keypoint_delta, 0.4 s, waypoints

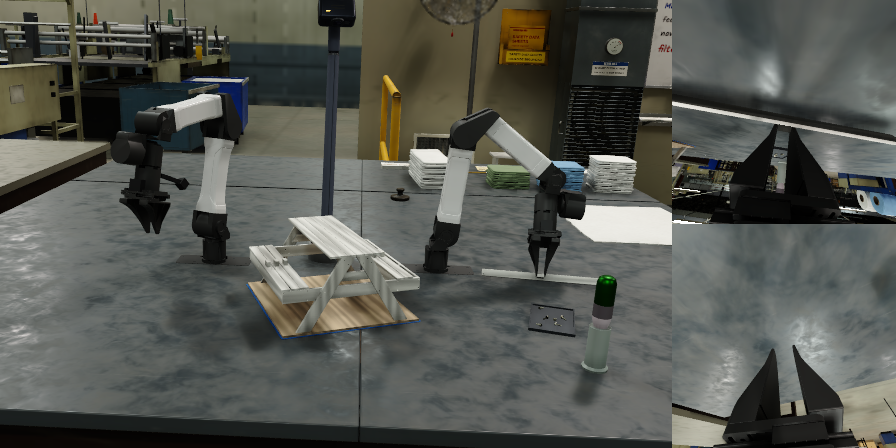R -421 444 1501, -8 97 -24, 96 0 -29, 23. L 546 563 1607, -11 84 -53, 97 -1 -23, 17. Camera 589, 1 27 96, 100 -3 0

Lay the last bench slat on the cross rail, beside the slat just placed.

R500500500500500500500500500 L499516521497474468505474463
